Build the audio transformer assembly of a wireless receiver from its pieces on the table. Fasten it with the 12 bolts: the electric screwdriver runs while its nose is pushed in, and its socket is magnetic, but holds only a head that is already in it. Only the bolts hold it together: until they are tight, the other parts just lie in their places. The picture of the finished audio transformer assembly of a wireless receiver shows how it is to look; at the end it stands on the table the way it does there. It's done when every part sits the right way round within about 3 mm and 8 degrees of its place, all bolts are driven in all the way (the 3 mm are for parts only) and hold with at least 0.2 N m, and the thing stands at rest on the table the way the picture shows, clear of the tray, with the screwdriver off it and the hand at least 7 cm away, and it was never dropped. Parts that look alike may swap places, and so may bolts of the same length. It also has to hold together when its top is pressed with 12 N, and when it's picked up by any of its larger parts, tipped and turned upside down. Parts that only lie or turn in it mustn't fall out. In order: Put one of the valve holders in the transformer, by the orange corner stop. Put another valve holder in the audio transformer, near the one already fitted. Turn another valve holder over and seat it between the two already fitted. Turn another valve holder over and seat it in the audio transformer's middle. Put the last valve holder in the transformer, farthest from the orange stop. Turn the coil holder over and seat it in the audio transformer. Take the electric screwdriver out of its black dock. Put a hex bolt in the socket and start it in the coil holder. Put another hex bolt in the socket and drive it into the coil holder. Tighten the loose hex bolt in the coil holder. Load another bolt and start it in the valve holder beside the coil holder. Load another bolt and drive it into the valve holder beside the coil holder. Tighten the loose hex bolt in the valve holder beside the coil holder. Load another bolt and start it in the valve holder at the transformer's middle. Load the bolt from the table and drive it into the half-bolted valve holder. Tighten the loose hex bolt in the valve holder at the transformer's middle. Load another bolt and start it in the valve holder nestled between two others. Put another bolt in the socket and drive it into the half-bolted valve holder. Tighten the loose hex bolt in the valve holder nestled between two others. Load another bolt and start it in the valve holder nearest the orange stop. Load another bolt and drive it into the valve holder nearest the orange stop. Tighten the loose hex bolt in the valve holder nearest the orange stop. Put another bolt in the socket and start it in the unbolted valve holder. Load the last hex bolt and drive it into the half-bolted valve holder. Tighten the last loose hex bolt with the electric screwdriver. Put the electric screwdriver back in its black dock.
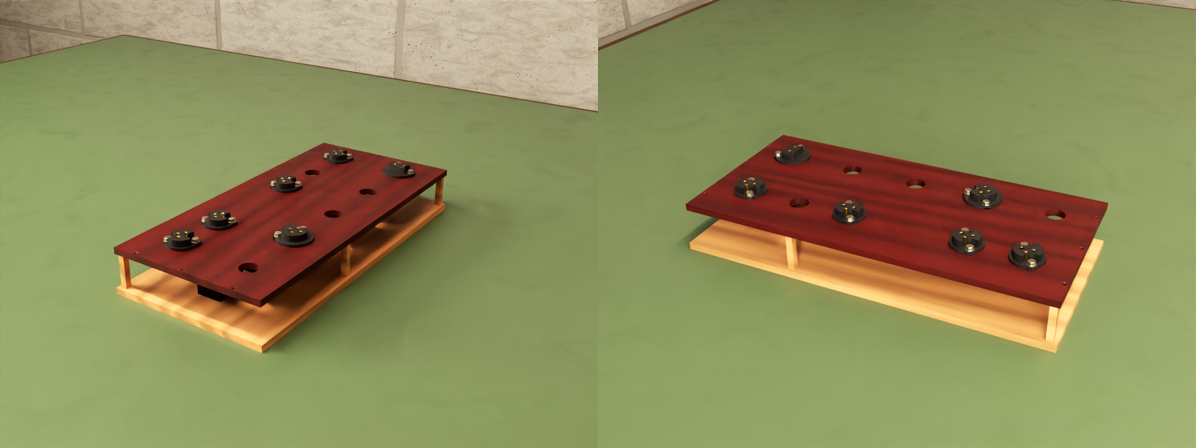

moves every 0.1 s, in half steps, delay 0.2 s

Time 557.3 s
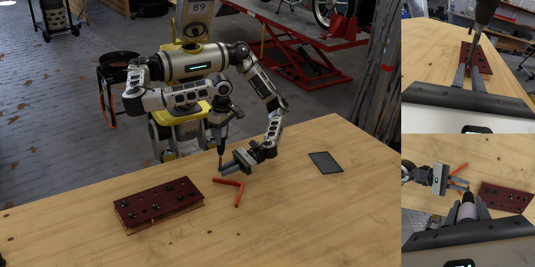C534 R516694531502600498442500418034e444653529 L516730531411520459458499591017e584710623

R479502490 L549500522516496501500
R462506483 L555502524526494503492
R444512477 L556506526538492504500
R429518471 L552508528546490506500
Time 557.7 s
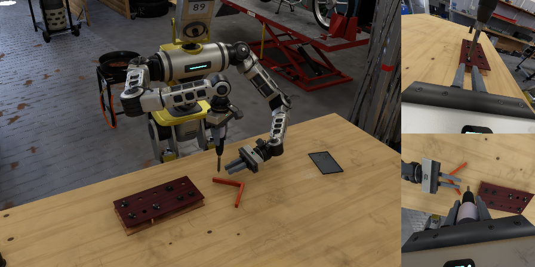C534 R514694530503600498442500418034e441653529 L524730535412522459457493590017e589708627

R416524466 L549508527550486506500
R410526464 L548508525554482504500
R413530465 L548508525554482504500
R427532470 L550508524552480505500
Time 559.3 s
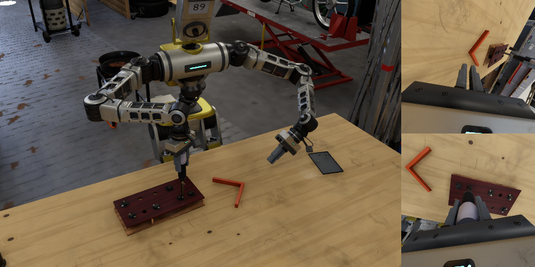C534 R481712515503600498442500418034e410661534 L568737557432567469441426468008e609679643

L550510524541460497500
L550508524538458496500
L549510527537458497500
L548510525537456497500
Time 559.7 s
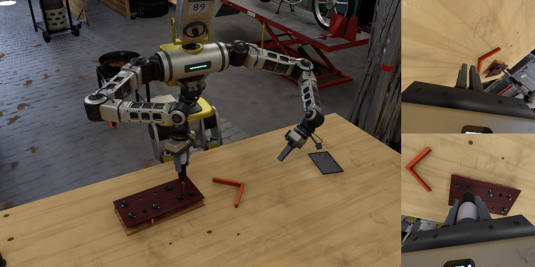C534 R481712515502600498442500418034e410661534 L579738562441576473456442431008e611675646

L548510525536456495500
L548508525533454495500
L549508527531452495500
L551506526530452494500
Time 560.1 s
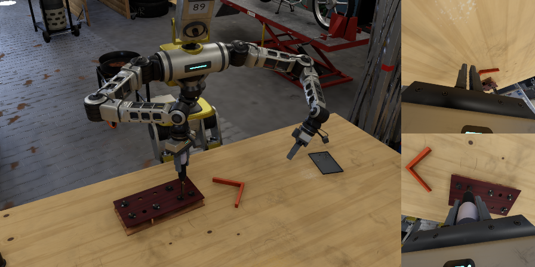C534 R481712515502600498442500418034e410661534 L590740567452585478482465408008e612671648

L551506526530452494500
L551506526528452493500
L550508524525450492500
L550510524524450490500
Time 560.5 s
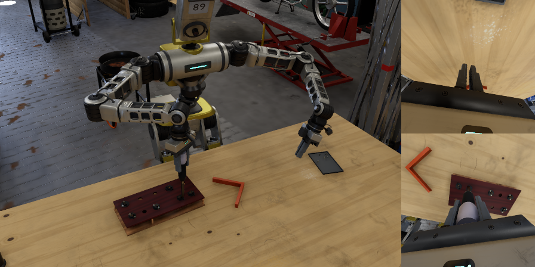C534 R481712515503600498442500418034e410661534 L601742573462591483516488402008e612669651

L553508525522450491500
L555506524520448490500
L553508525519448488500
L551508526519448488500e501488502
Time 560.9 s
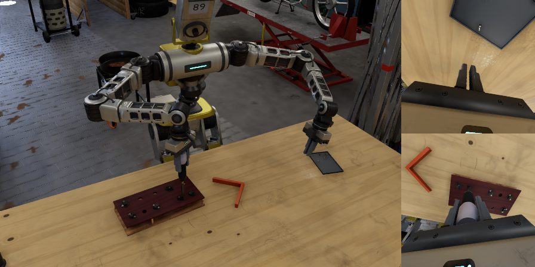C534 R481712515503600498442500418034e410661534 L612743579474596488551503414008e612668652

L551506526516446487500
L551504526513446487500
L549508527513450487500
L546512524512454487500
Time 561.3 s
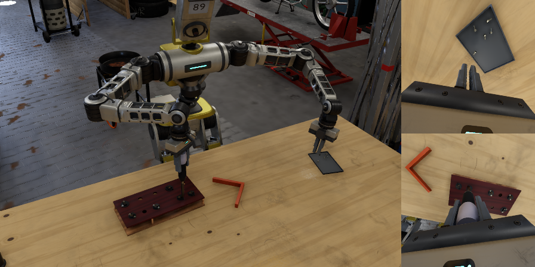C534 R481712515502600498442500418034e410661534 L624745584487599493581507442008e612666653

L537520520508462489500
L526530516504472491500
L513536509502482495500
L506534504501492497500
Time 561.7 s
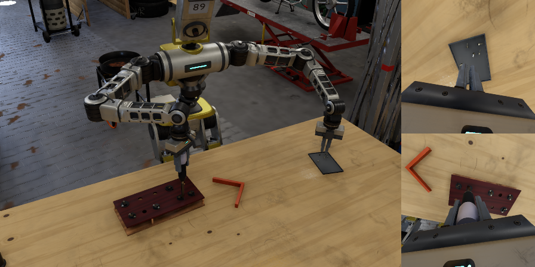C534 R481712515502600498442500418034e410661534 L634747589497600499596503474008e612666653

L502526504501498497500
L499516503
L496508502
hold
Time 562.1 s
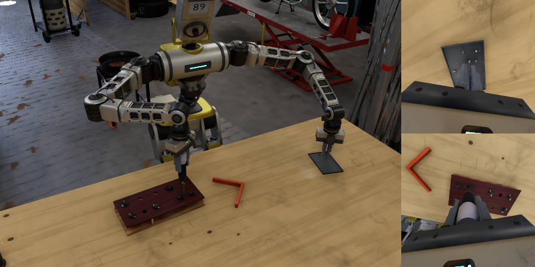C534 R481712515502600498442500418034e410661534 L636754590500600500598500482008e612668651

hold
hold
hold
hold
hold
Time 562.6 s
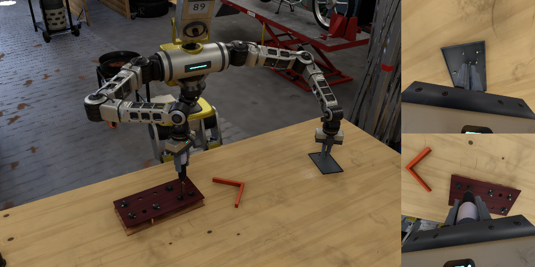C534 R481712515502600498442500418034e410661534 L636755590500600500598500482008e612669651

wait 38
L500500500
L502502499
L502504499500502500500
L503506501
L501508502
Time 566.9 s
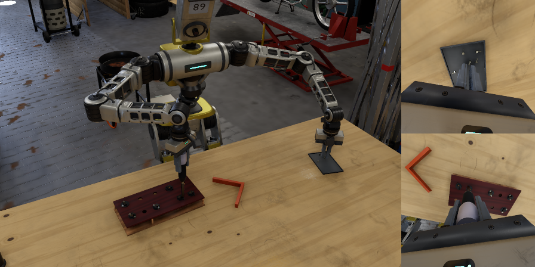C534 R481712515502600498442500418034e410661534 L636756590500600500598500482008e612669651

R498498501 L498510501
R498500501 L498508501
R496504502 L499506503
R496506502 L499504503
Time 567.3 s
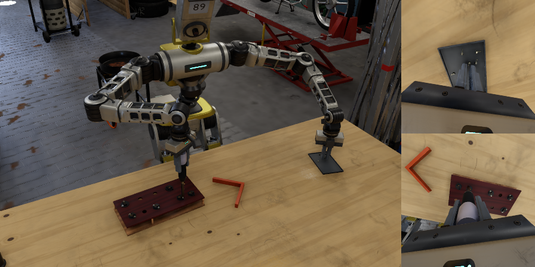C534 R481712515502600498442500418034e410661534 L636758590500600500598500481008e612670650

R499508503
R499506503
R499504503
R499506503
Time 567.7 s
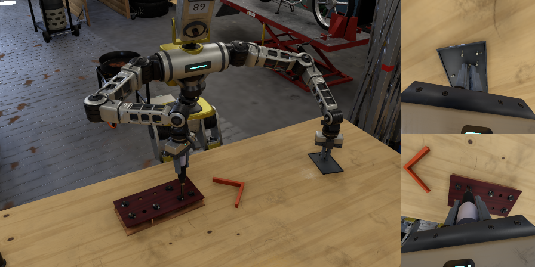C534 R481714515502600498442500418034e409662534 L636759590500600500598500481008e612670649

R499496503
hold
hold
hold
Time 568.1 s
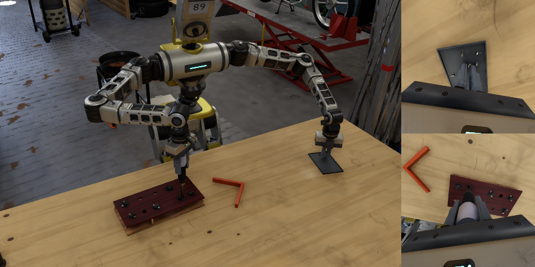C534 R481714515502600498442500418034e409662534 L636759590500600500598500481008e612670649

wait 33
L499498503500500500493
hold
hold
hold
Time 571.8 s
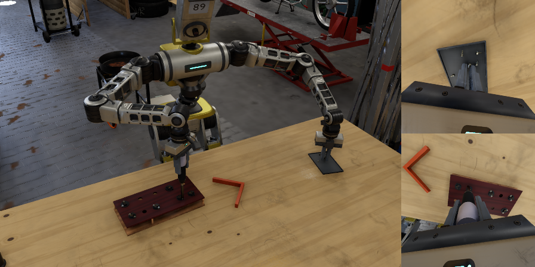C534 R481714515502600498442500418034e409662534 L636759590500600500598500481002e612670649

hold
R499494503 L498492501
L498484501
R499494503 L497470499498502501500
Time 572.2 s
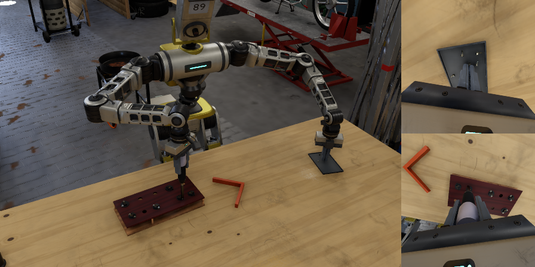C534 R481714515502600498442500418034e409662534 L636759590500600500598500481002e612670649

L492460497499508503500
R501496502 L481456494498516505500
R501500502 L470460488495526507500
R500506504 L461470484492538511500
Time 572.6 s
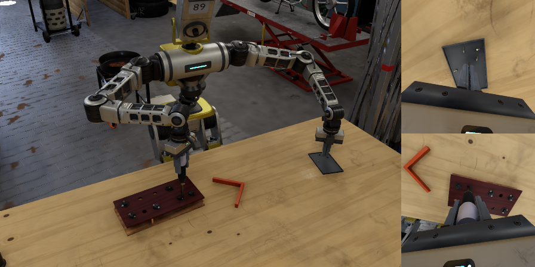C534 R481714515502600498442500418034e409662534 L635752589499600499597501477002e612668651

R499508503 L452480480491546513500
R499510503 L447490475488550513500
R499510503 L444494474487550513500
L446494473484550513500
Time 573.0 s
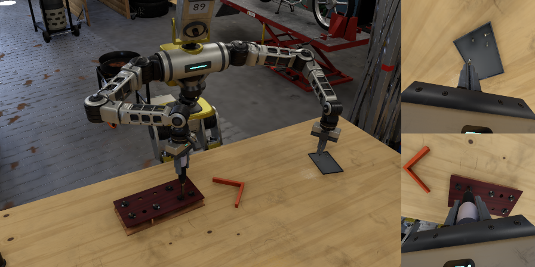C534 R481715515502600498442500418034e409662534 L626747585490599495586506449002e612667653

L445494471481552512500
L444496472481552512500
R499508503 L442496473480552510500
L442496473478550509500
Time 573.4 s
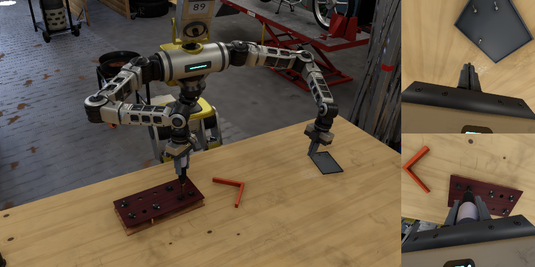C534 R481715515502600498442500418034e410662534 L614746579478597489559505420002e612668652

L444494474476548510500
R498506501 L447494475473548509500
L445492476472550507500
R497506504 L444492477472548507500
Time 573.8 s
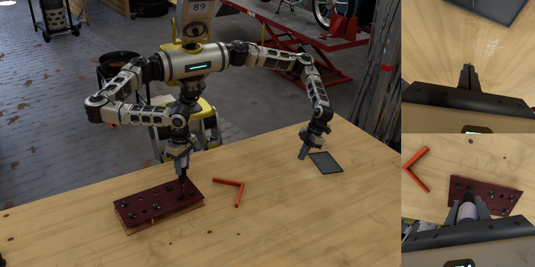C534 R481715515502600498442500418034e410662534 L602745573466593484526493404002e612670649

L445490476470546506500e498506487
R497500504500498500500 L445490476469546505500
R497496504500494500500 L444488474466546504500
R499492503500490500500 L442488473466544504500
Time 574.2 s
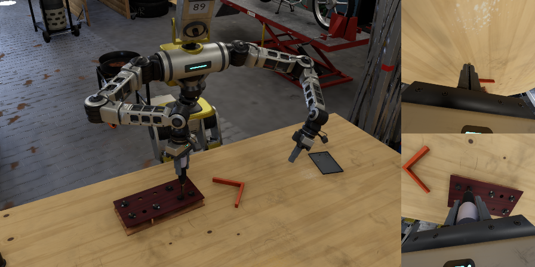C534 R481715515502600498443500418034e409662534 L590744567455587479491472404002e611672647

R499488503500490500500 L444490472464542505500
R499482503 L444492474463542503500
R499478503 L444492474461542502500
R498478505 L443490475461540502500
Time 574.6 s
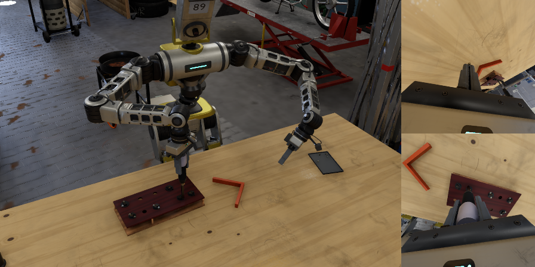C534 R481714515503600498448500415034e409662534 L578742561444579474463449423002e610676644

R498476505500502500500 L443492475461538502500
R498474505500506500500 L444494477458536501500
R498476505500508500500 L444494477455536500500
R497484504498508501500 L445494476454536498500
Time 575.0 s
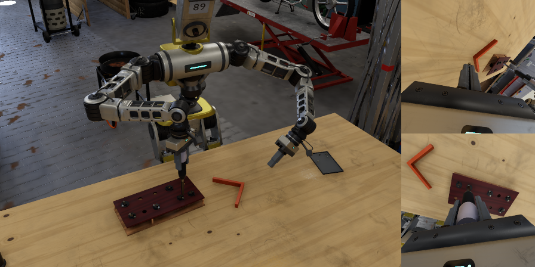C534 R481709515503600498447500415034e409660534 L566741554435570470445430455002e609681640

R498490501 L447492475454534498500
R499494503500502500500 L447492475454532498500
R499496503 L447492475454530498500
L446492473452528497500
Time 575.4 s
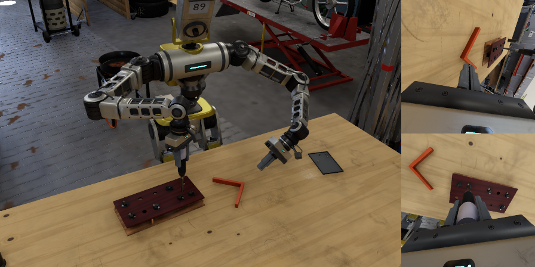C534 R481707516502600498443499418034e410659534 L554740549427560467438422496002e606687637

L446492473450526498500
L448492472449526497500
L448492472449524497500
L443492475449522497500
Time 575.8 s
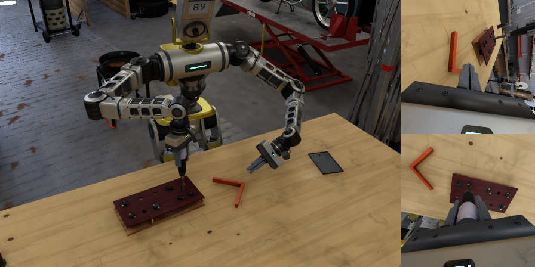C534 R481706516502600498443500418034e410659534 L543738542420548463440429537002e601694632

L442492478448522495500
L444492477448520495500
L445494476446518496500
L446492478446514496500
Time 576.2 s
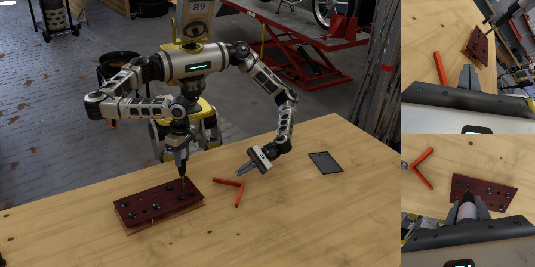C534 R481706516502600498443500418034e410659534 L531736536415536461447452570002e593702628

L451490482450512494500
L459490485457510495500
L467490488465508497500
L479496493477504498500
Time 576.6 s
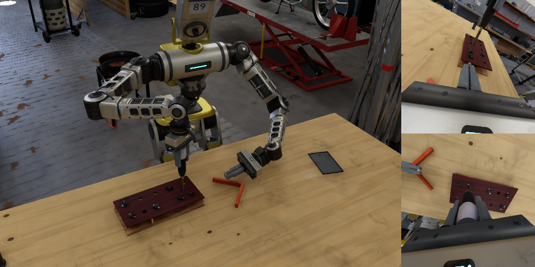C534 R481707516502600498443500418034e410659534 L520735531412524459455484588002e585710624

L487498497486502498500
hold
L496498502
hold
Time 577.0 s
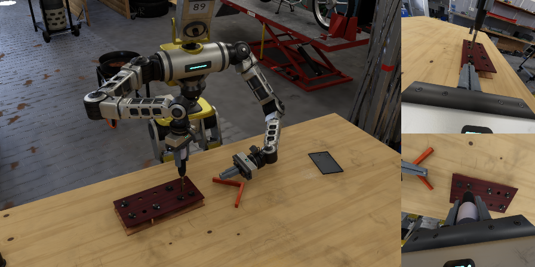C534 R481707516502600498443500418034e410659534 L516734529411519459458499591002e580713622

hold
hold
hold
hold
hold
hold
hold
hold
hold
hold
hold
hold
hold
L499498503
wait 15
R503494505
R508492507
R520486512
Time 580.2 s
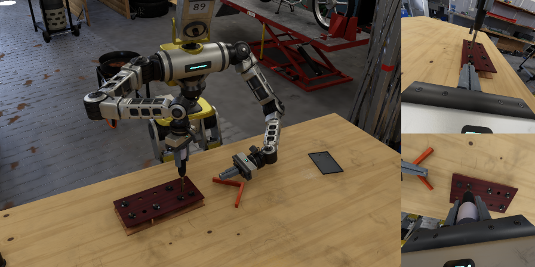C534 R481707515502600498443500418034e410659534 L516734529411519459458499591002e579713622

R533480517
R549474522
R565470528
R573466535499500498500
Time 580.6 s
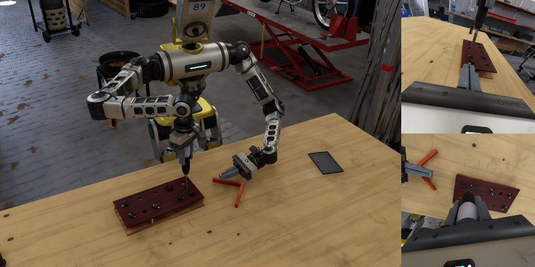C534 R485705517502600498443500418034e414658533 L516734529411519459458499591002e579713622

R576464540
R572466540
R564472535
R553478525
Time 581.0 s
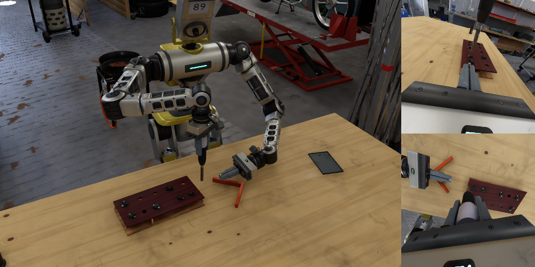C534 R501699524502600498443500418034e428656529 L516734529411519459458499591002e579713622

R541484520
R526488516
R514494511
R505496506
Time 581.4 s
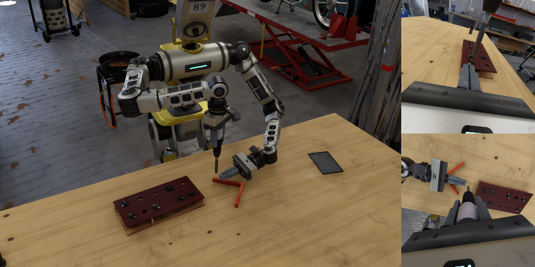C534 R512695529502600498443500418034e441653529 L516734529411519459458499591002e579713622

hold
hold
hold
hold
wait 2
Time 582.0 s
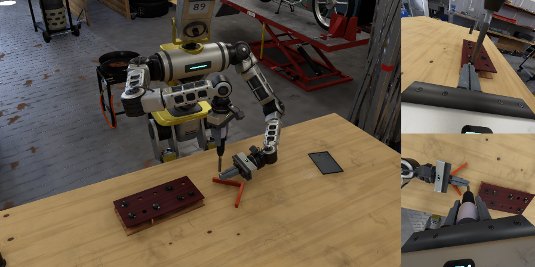C534 R515695530503600498443500418034e443653529 L516735529411519459458499591002e579713622

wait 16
L497494504
L496490504
L495488507
L494488510
L496484509
L498482505
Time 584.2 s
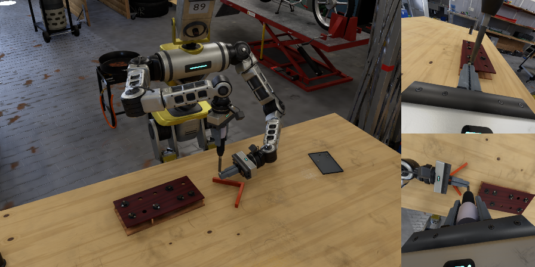C534 R515695530503600498443500418034e443653529 L515733530411519459458499591002e580713622

L500480504
L498482505
L497482504e512492496
R497500504e500494500 L497484504
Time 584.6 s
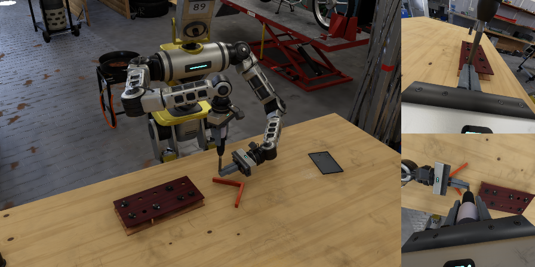C534 R515694530503600499443501418034e443653529 L515731530411520459458498591002e581712623

L498488501
hold
L497494504
L496500504
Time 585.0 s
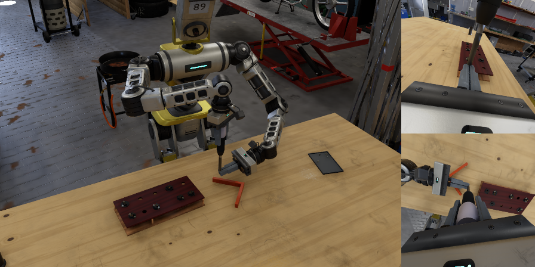C534 R515694530503600498443500418034e443652529 L515730530411520459458498591001e583710623

L496500504
hold
L498496505
hold
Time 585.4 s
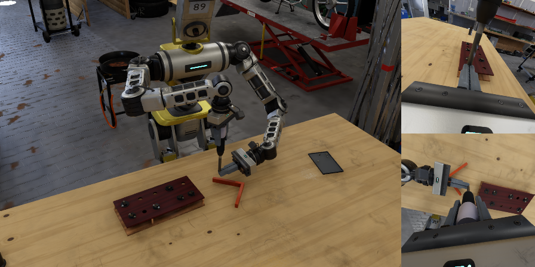C534 R515694530502600498443500418034e443652529 L515730530411519459458499591001e582711623

hold
hold
hold
hold
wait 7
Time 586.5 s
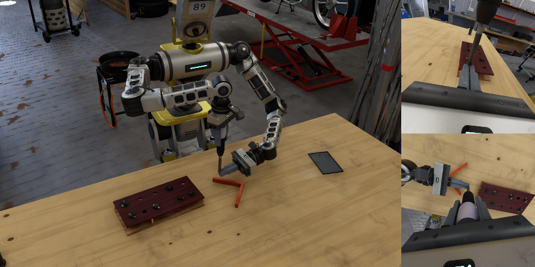C534 R515695530502600498443500418034e443653529 L515731530411519459458499591001e582711623

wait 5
L497494504499500498516
hold
hold
hold
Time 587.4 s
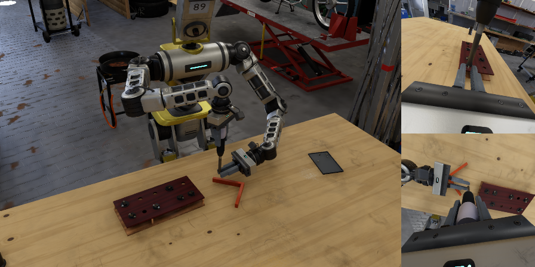C534 R515695530502600498443500418034e443653529 L515731530411520459458499591017e582711623

hold
L503494505
L507494510
L521494514
R497492504 L534494519502500499500
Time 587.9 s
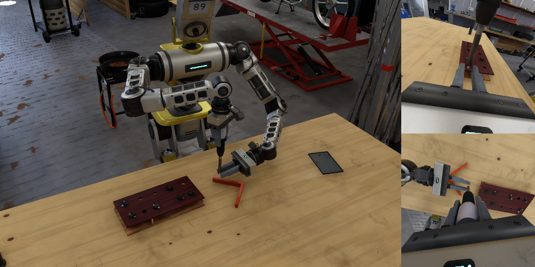C534 R515695530503600498443500418034e443653529 L515731530411520459458499591017e582711623

R487494502 L550496529507500496500
R477498498 L562498538513498494493
R462502495 L573498546520496490500
R445506489 L580500552527496487500
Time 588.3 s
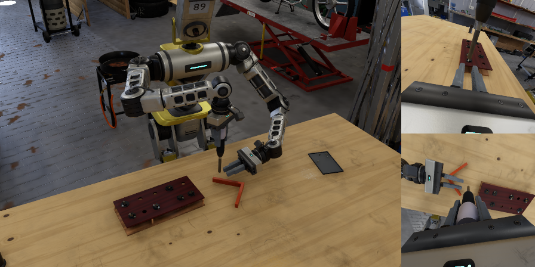C534 R515695530503600498443500418034e442653529 L522731534411522459458497591017e586709627

R427510483 L584504556531492482500
R414512480 L586508560535490480500
R409512479 L588508559537488479500
R411514480 L590506555536488478500
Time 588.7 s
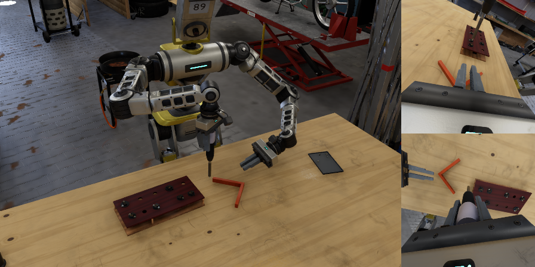C534 R503699526503600498443500418034e430655529 L540733544416538461453484587010e597700637

R419518482 L588508554534486478500
R429522484 L587512557534484478500
R447522488 L588512559533482477500
R463520494 L591510557530482476500
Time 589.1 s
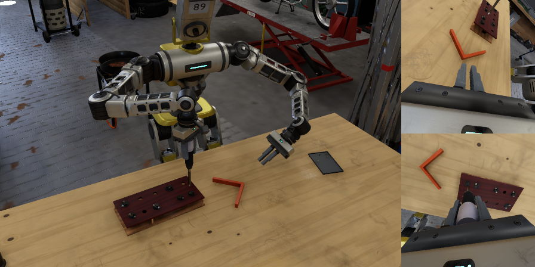C534 R485704521503600498443500418034e412658533 L560736556428560466441470575010e606689645

R479518497 L591512562529480477500
R488516499 L590510564529478477500
R494508501 L590508564528478475500
R496500502 L591504562528478475500
